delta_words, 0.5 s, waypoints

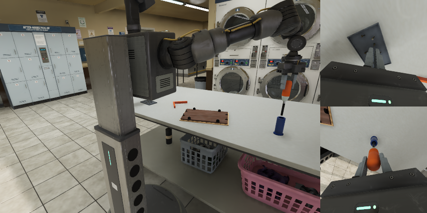R 644 221 862, -1 100 0, 100 1 4, 34. L -137 454 1579, 0 100 0, 100 0 8, 6. Base. Camera 492, -2 32 95, 100 5 0

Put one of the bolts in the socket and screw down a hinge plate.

R up 1 tipaway 0 close 10 L down 25 tipaway 0 open 10 B500500500
